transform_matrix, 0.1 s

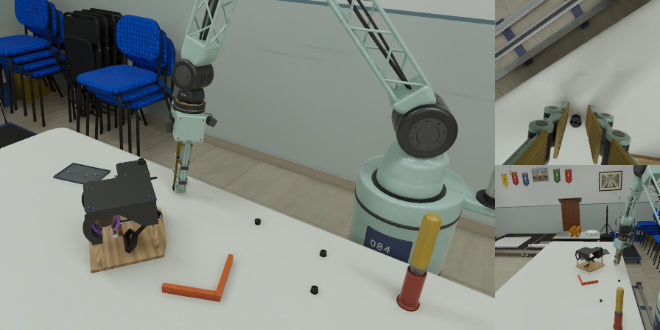R 313 -595 787, 13 -11 -99, 64 76 0, 28. Base. Camera 1096 162 1461, -73 -48 -49, -56 83 2
matrix: -0.754 0.644 0.130 0.313 0.635 0.765 -0.108 -0.595 -0.169 0.001 -0.986 0.787; gripper: 0.028
base: 0.000 0.000 0.000

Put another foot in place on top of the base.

matrix: -0.753 0.645 0.129 0.313 0.636 0.764 -0.108 -0.595 -0.168 0.001 -0.986 0.788; gripper: 0.014
